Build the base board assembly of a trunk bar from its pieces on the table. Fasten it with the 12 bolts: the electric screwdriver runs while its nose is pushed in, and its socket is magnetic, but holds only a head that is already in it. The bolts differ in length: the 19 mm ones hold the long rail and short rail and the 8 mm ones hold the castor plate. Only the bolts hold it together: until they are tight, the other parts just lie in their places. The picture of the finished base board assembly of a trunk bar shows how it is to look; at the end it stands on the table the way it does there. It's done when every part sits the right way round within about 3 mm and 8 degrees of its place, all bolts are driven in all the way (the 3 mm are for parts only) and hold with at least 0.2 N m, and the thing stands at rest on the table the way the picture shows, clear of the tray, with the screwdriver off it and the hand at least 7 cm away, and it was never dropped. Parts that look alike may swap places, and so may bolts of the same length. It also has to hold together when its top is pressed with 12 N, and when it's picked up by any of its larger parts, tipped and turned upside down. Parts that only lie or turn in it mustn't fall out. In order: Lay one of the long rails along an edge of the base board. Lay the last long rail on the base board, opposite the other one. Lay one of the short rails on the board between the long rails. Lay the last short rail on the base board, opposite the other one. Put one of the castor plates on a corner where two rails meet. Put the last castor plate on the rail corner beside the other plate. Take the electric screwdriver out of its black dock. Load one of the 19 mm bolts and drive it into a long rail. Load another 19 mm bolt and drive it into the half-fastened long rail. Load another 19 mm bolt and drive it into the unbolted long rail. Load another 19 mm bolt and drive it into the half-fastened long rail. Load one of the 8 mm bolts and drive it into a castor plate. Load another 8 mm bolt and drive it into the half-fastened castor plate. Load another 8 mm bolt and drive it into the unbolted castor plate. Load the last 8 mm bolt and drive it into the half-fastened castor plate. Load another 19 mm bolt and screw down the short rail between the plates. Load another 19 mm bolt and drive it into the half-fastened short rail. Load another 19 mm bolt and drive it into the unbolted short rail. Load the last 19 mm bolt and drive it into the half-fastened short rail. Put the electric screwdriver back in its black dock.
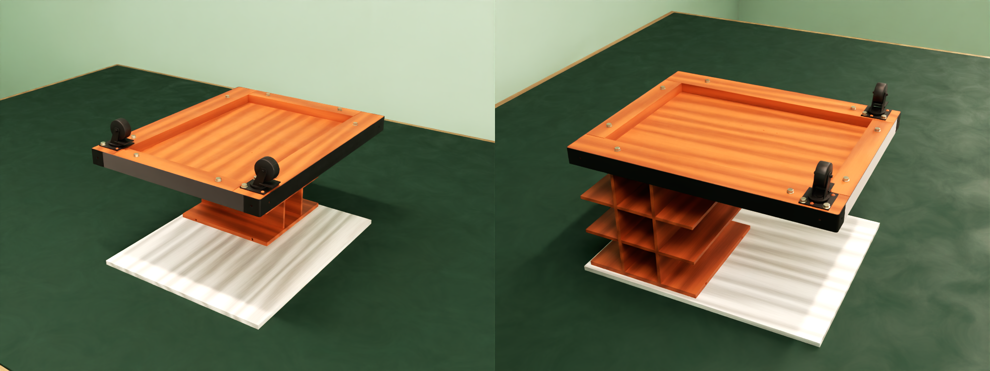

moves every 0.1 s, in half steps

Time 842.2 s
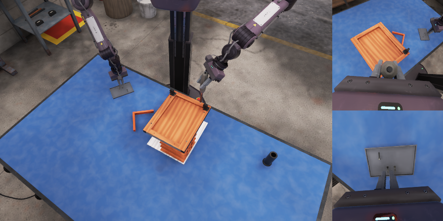C556 R405793503500600500410500457010e378660534 L526717434443581482470500595029e619642496

L499500504
hold
hold
hold
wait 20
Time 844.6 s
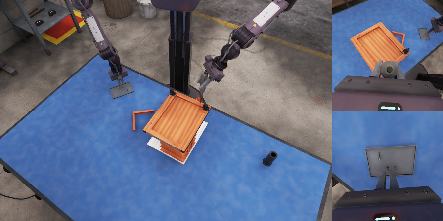C556 R405793503500600500410500457010e378660534 L526717434444581482470500595029e619642496

L499502502
L499508502
L500512500
L500510500
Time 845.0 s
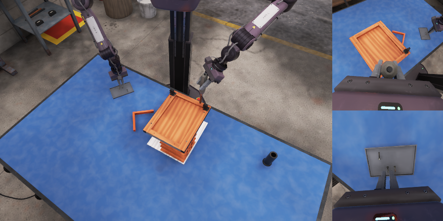C556 R405793503500600500410500457010e378660534 L526719434444581483470500595029e618643495

L498506499
R499500502 L499508502
L499510502
L500512500
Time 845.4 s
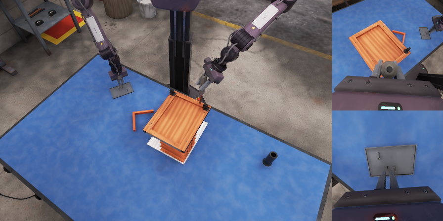C556 R405793504500600500410500457010e378660534 L526720434444581483470500595029e618643495

hold
L501510502
L501508502
hold
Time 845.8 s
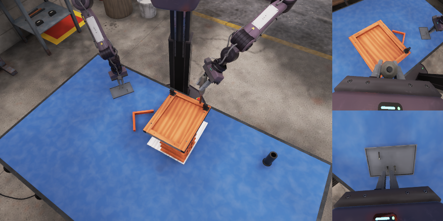C556 R405793504500600500410500457010e378660534 L526720434444581483470500595029e618644495

hold
hold
hold
hold
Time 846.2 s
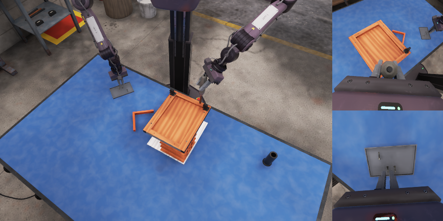C556 R405793503500600500410500457010e378660534 L526720434444581483470500595029e618644495

hold
Le499520504
Re501498490
R499508502
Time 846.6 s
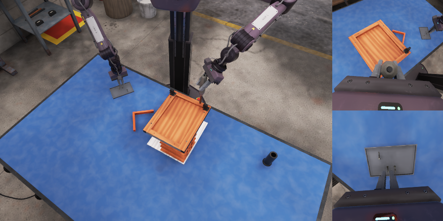C556 R405793504500600500410500457010e377660533 L526721434444581483470500595029e618646495

R500518500
R499524504
R499522502
R499516502 L499508502
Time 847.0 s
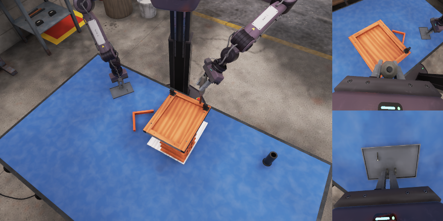C556 R405798504500600500410500457010e380662531 L526721434444581483470500595029e618645495

hold
R500502500
hold
L500508500
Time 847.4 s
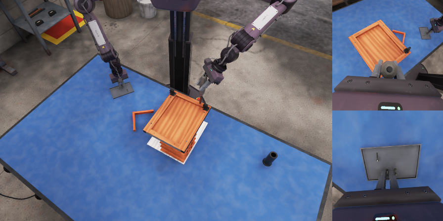C556 R405799504500600500410500457010e380663531 L526721434444581483470500595029e618645495

L500510500
hold
hold
hold
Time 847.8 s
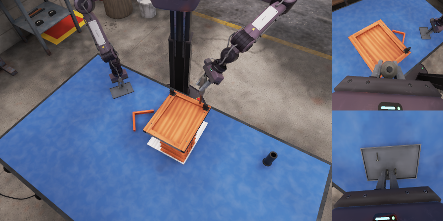C556 R405799504500600500410500457010e380663531 L526721434444581483470499595029e618646495

hold
L499508502
hold
hold
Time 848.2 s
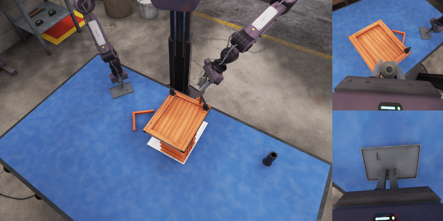C556 R405799504500600500410500457010e380663531 L526721434444581483470499595029e618646495

hold
hold
hold
R499502502500500500497
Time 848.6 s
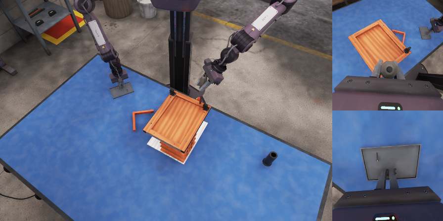C556 R405799504500600500410500457010e380663531 L526721434444581483470500595029e618646495

L499508502
hold
hold
R499502502502500501507
